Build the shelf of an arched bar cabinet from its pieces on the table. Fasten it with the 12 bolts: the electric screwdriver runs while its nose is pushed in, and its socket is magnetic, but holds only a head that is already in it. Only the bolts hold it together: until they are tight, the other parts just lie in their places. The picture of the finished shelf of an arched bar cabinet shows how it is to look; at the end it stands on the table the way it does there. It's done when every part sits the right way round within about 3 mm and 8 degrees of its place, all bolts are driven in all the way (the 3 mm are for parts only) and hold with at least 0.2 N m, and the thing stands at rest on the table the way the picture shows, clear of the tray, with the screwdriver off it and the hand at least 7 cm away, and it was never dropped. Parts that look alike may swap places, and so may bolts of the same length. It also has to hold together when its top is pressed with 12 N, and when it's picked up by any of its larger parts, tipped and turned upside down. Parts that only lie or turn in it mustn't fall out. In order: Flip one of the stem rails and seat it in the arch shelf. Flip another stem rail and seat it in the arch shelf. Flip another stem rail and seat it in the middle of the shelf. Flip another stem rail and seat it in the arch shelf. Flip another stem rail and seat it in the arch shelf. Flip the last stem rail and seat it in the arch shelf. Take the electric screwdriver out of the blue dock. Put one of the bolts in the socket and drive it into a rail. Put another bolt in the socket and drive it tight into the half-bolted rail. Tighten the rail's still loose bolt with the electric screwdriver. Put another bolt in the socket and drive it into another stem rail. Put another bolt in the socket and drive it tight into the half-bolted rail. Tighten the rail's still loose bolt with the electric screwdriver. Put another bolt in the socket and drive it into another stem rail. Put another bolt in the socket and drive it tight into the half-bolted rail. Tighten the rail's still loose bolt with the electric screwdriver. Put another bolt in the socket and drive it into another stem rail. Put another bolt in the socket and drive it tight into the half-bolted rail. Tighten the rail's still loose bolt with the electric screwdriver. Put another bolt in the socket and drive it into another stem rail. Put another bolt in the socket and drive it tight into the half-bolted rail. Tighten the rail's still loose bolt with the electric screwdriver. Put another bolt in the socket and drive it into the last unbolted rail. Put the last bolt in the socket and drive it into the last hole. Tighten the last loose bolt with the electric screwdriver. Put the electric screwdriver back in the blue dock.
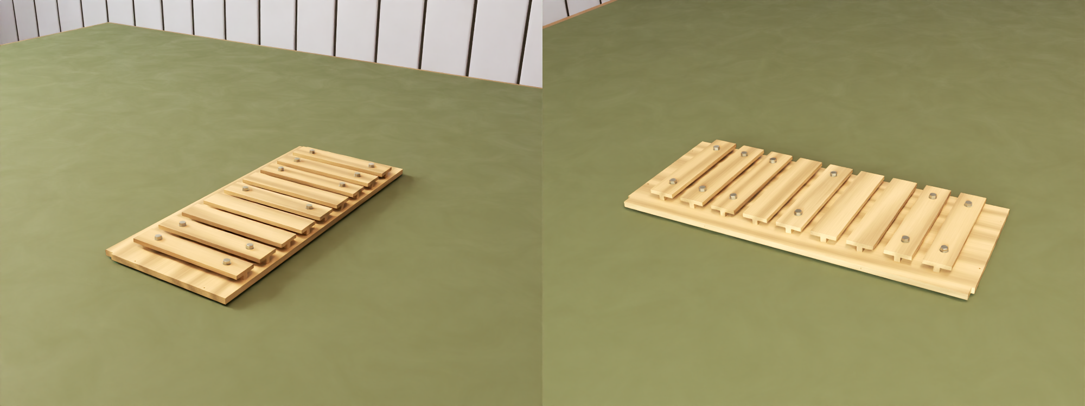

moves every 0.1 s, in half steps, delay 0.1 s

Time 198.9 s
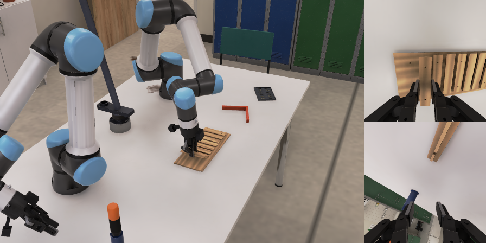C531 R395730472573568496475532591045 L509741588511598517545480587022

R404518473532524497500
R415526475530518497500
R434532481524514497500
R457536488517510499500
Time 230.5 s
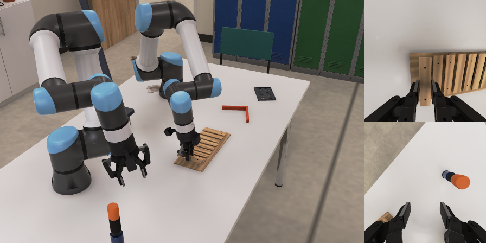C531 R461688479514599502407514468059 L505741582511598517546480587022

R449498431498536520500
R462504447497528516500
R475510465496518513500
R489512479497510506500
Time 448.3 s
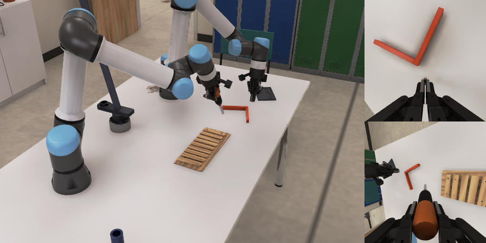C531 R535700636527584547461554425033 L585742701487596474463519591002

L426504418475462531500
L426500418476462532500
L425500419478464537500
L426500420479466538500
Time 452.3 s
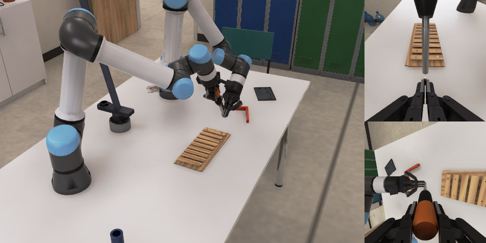C531 R535700636527584547461554425033 L548739660464565433412499547002

L498488493
L498486493
L497488495
L496490496
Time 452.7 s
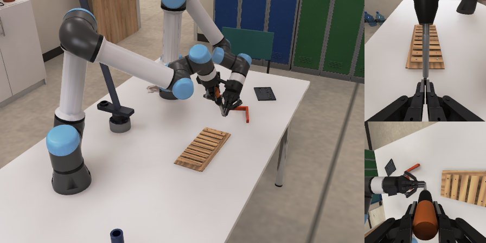C531 R535700636527584547461554425033 L547736659464565433412499547002

L496492496
L497492495
L497492495
L498492496
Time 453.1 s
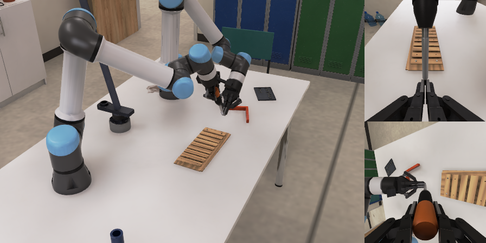C531 R534699635527584546461554425033 L547735658464565433412499547002

hold
L501498496
L501502499
L501502501
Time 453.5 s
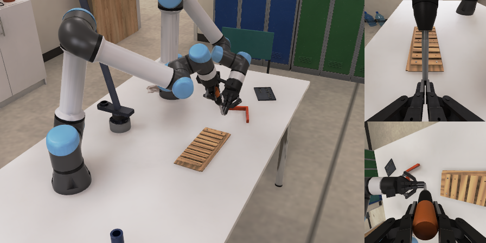C531 R534699635527585546461553425033 L547734658464565434412499547002

L503502503
L503502503
hold
L500500500
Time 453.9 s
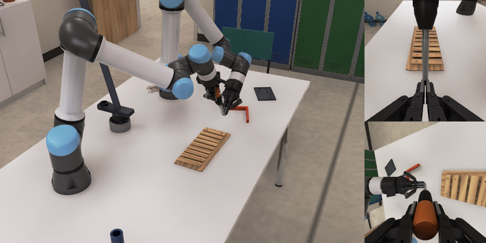C531 R535700636527584546461554425033 L547735658463565433412499547002

hold
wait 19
L500500500500500500514
L500500500500500500508
hold
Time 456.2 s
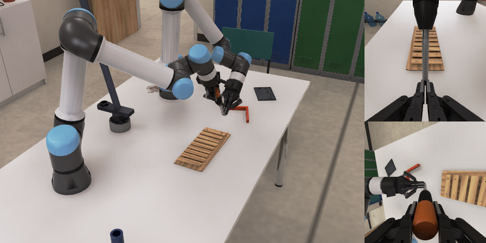C531 R535700636527584546461554425033 L547735658464565433412499547013

hold
hold
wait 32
R500494497 L501500501
R498490496 L502498504
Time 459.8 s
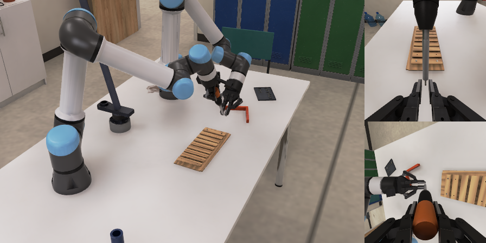C531 R535700636527584547461554425033 L547735658464565433412499547014

R497486495 L503496505
R493486493496500504500 L500496500
R485484492486502509500 L494500489
R477484496474502517500 L484506473501500499495
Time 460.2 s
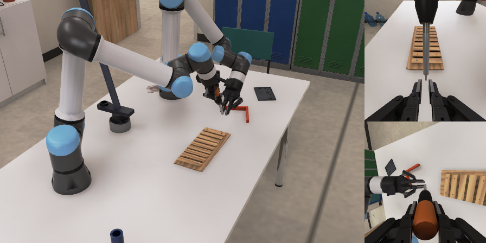C531 R534698635526585546460552425033 L547735659464565433412499547014

R469482499463502523500 L475512453
R465488501456500525500 L467518438
R463496502453498522500 L461524430
R469508502460498518500 L463524437
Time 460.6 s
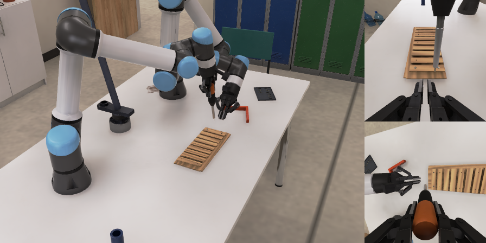C531 R528695634512597522453525416033 L542737650464566434412499548008

R479516503471496512500 L467524449497498500500
R489520501483496507500 L477522466
R494518500 L485522478
R499512499 L492518491
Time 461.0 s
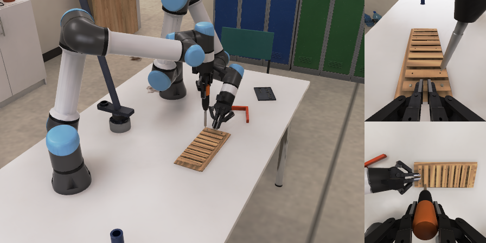C531 R523698634502600500453501412033 L536742639464565434412499547008

L497514497
L500510500
L500512500
hold
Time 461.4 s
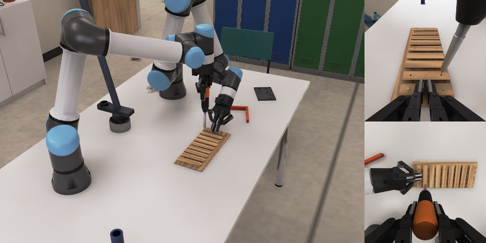C531 R523700634502600500453501411033 L535744637464565433412500547008

L500512500
hold
hold
hold
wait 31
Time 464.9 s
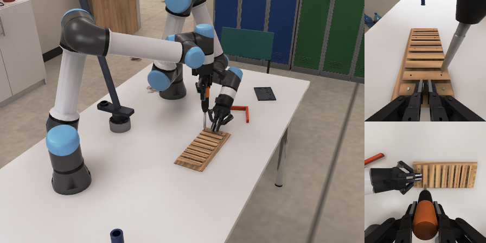C531 R523700634502600500453501411033 L535744637464564432412500547008

hold
R500502503
R500506503
R499510501
R497510500
R499510499
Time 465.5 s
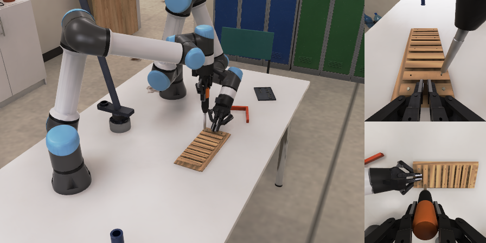C531 R523701635502600500453501411033 L535744637464564432412500547008

R499506499
R500504500
R501504501
R500504500
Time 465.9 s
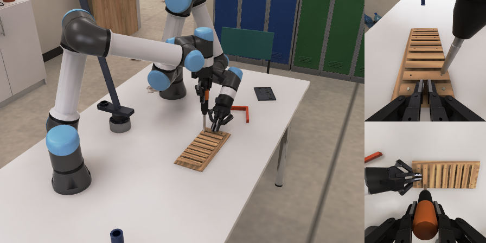C531 R522703635502600500453501411033 L535744637464564432412500547008

R500504500
hold
hold
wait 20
R500500497
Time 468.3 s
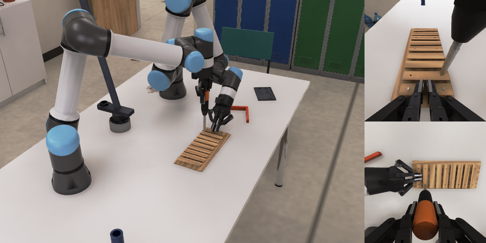C531 R522704635502600500453501411033 L535744637464564432412500547008

R500502497
R500502500
hold
R500500500
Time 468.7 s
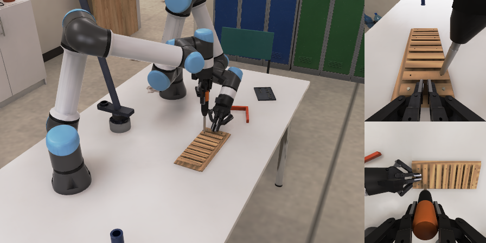C531 R522705634502600500453501411033 L535744637464564432412500547008

R500502500
hold
R500502500
R500504500
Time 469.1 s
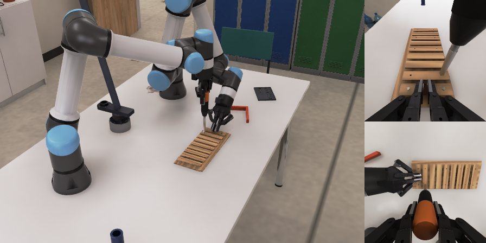C531 R522705634502600500453501411033 L535744637464564432412500547008

hold
R497502503
R497502500
R497502497
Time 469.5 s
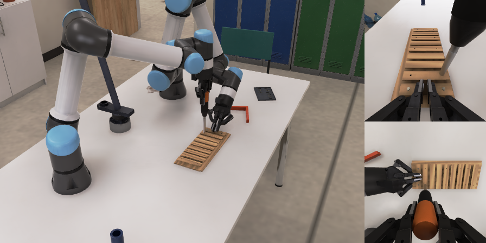C531 R522705635502600500453501412033 L535744637464564432412500547008

R501502496
R504504496
R505502497
R506502500
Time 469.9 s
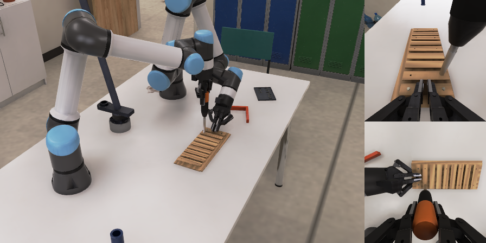C531 R522706634502600501453502412033 L535744637464564432412500547008

R504502504
R502502504
R499502504
R496504502
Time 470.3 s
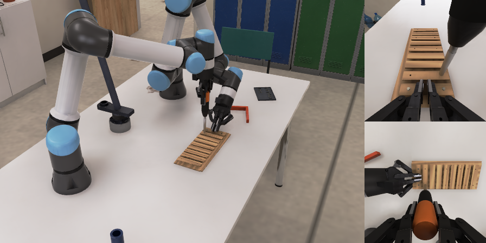C531 R523705634501600500453500411033 L535744637464564432412500547008

R494504500
R497504497
hold
R501502496
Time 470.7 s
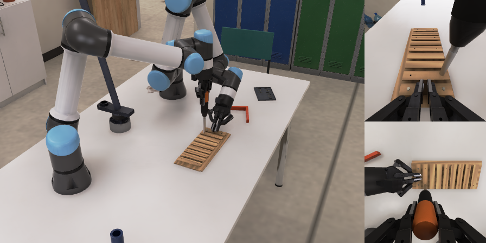C531 R522706634502600500453501411033 L535744637464564432412500547008

hold
R503502500
R501504501
R501504501
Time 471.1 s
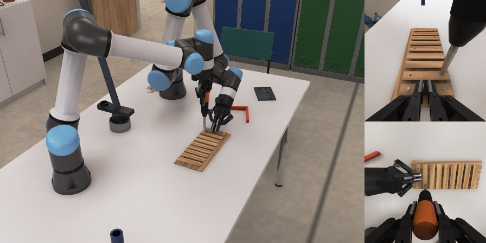C531 R522706634502600500453501411033 L535744637464564432412500547008

hold
R501506501
hold
R500506500
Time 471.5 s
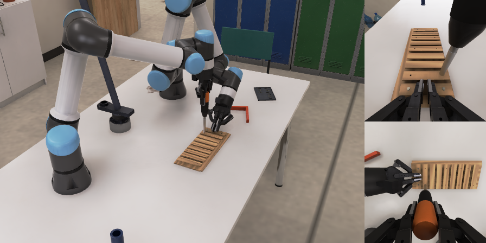C531 R522706634501600500453501411033 L535744637464564432412500547008

R500506500
R500508500
R500508500
hold
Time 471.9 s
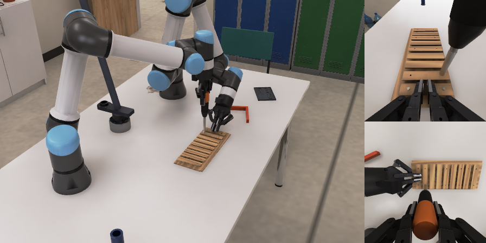C531 R522706634502600500453501411033 L535744637464564432412500547008

hold
R500508500
hold
hold
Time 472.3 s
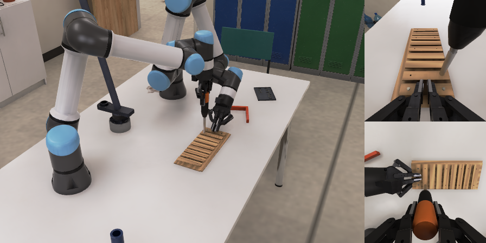C531 R522706634502600500453501411033 L535744637464564432412500547008

hold
hold
hold
hold
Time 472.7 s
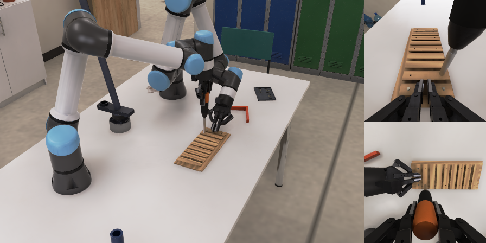C531 R522706634502600500454501411033 L535744637464564432412500547008

hold
hold
hold
hold
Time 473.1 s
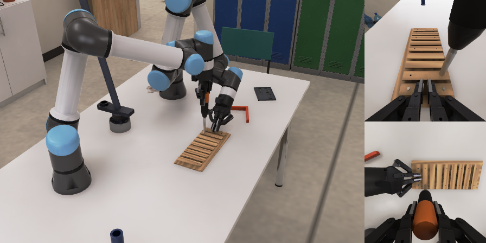C531 R522707634502600500454501411033 L535744637464564432412500547008

hold
hold
hold
hold
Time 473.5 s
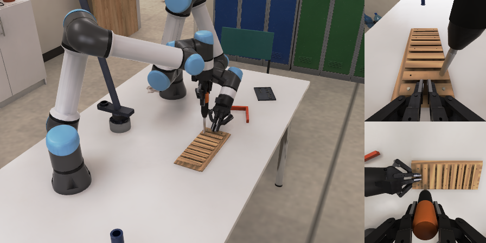C531 R522707634502600500454501411033 L535744637464564432412500547008

hold
hold
hold
hold
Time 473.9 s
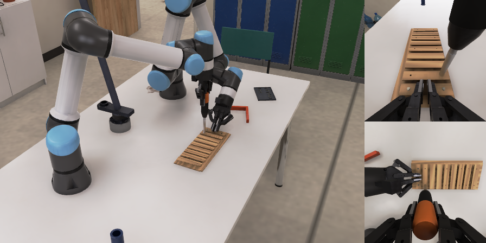C531 R522707634502600500454501411033 L535744637464564432412500547008

hold
hold
hold
hold
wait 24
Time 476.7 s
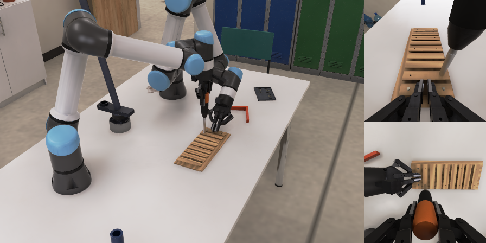C531 R522707634502600500453501411033 L535744637464564432412500547008

hold
hold
hold
hold
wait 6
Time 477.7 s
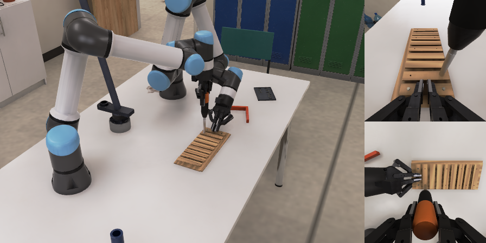C531 R522707634502600500453501411033 L535744637464564432412500547008

hold
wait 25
R500502500
R500498500
R500490500
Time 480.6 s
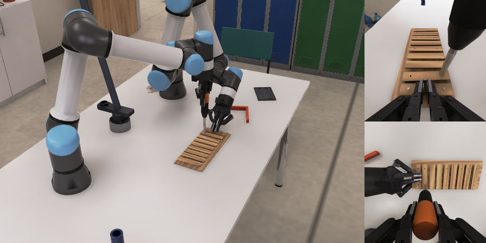C531 R522707634502600500453501411033 L535744637464564432412500547008

R501482501
R501474501
R501474501
R500480500
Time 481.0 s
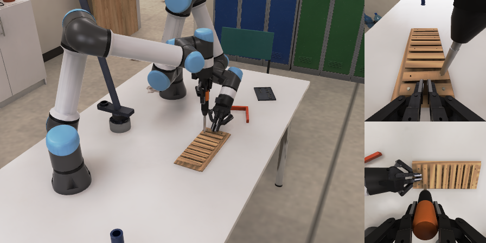C531 R522704635502600500453501411033 L535744637464564432412500547008

hold
L499508501
L499500504
L503490511
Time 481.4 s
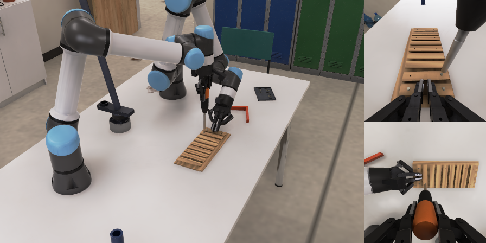C531 R522701635502600500453501411033 L535744637464564432412500547008

L512478519504496501500
L524472533507490504500
L537472549513484506500
L547478564519474509500
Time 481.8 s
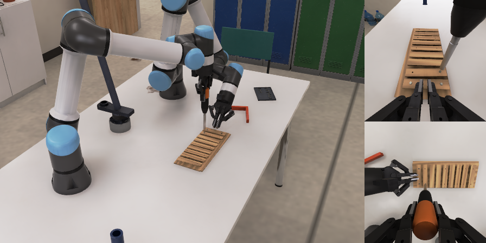C531 R522701635502600500453501411033 L537740642466566433410497544008

L555488573523464513500
L559496577528458517500
L562500580531456517500
L564500581529454515500
